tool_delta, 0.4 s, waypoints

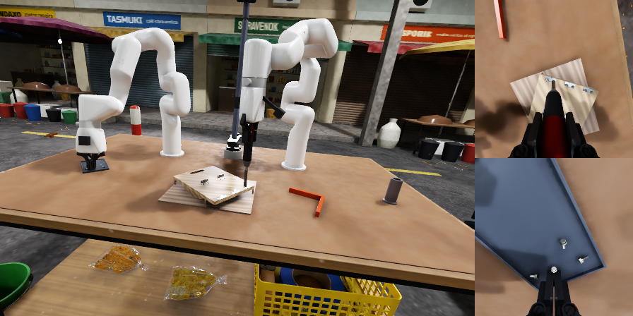R -589 361 869, 2 98 -21, 100 0 9, 2. L 51 157 714, 0 100 -1, -47 -1 -88, 30. Camera 391, 2 32 95, 100 -7 0

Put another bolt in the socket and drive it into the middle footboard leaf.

R496504485499501494498 L500499504500500500486
